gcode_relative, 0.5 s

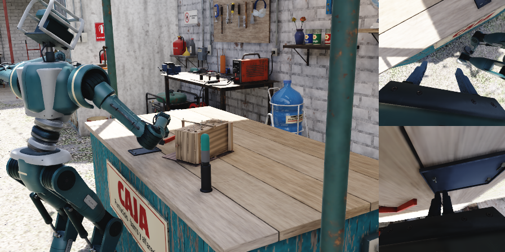R 456 -177 26, 27 60 -75, -91 42 1, 6. L 391 323 273, 11 -32 -94, -94 -34 0, 69. Base. Camera -1024 -1475 599, 79 56 -24, 57 -82 -3

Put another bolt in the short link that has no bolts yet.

T1 G91 G1 X4.6 Y8.8 Z26.6 A-5.1 B2.3 C9.1 S0.4
